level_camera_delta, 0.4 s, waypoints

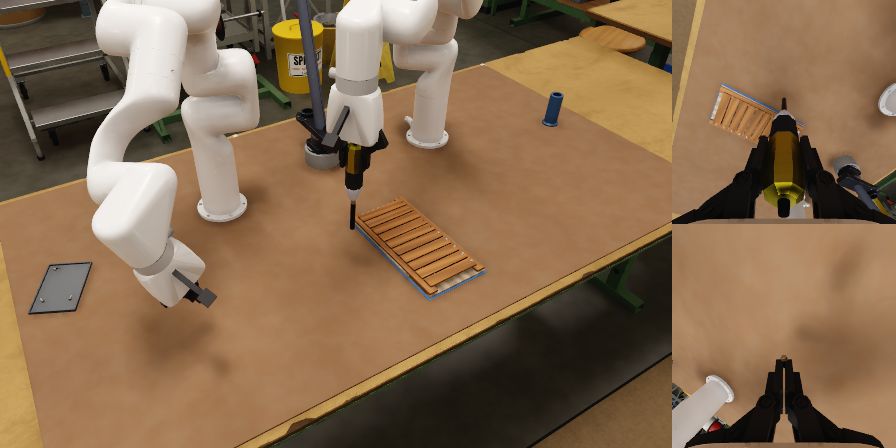R -279 789 757, 22 92 32, -59 39 -71, 2. L 32 605 941, -1 100 1, -88 -2 48, 33. Camera 900, 0 64 77, 100 1 0

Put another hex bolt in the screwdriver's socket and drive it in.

R600512524515429456498 L500499500500484500467
